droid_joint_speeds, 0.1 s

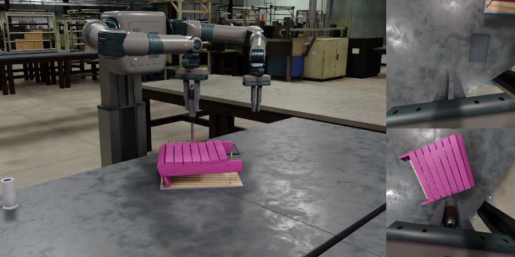R joints 86 25 -92 113 85 -88 -25, 521 -58 252, 0 0 -100, -92 -38 0, 30. L joints 82 65 -100 116 80 -76 23, 505 379 180, 0 0 -100, -48 -88 0, 12. Torso joints 803. Base. Camera 1766 -1172 582, -72 65 -24, 67 74 -1

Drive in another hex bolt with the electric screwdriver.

[0.00, 0.02, 0.00, 0.06, -0.01, 0.00, 0.03, 1.00, 0.00, 0.00, 0.00, 0.01, 0.00, 0.00, 0.00, 0.91, 0.000, 0.000, 0.000, 0.00]
